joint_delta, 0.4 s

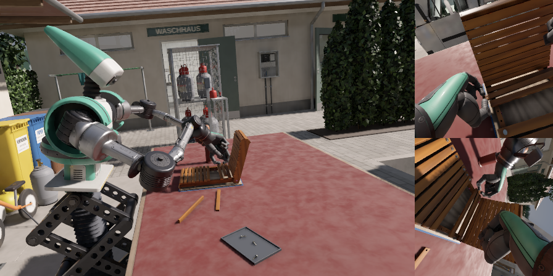R joints 67 27 -64 107 33 -71 -15, 563 3 114, 55 -29 -78, 34 93 -11, 0, tips 21 44 80, 18 46 124, 6 43 74, -10 40 66, -22 38 60. L joints 90 61 -102 103 54 -29 68, 577 174 29, 4 -39 -92, -100 3 -5, 2, tips 18 -34 106, 19 -57 108, 7 -45 63, -10 -43 56, -22 -42 51. Torso joints 196. Base. Camera 359 -1144 481, 12 97 -22, 99 -14 -9

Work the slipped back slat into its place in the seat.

Rt499501500i499501500m500500500r500500500l500500500 L500500500500499500500498t500496497i501504497m500501501r500500500l501501500 B500500500
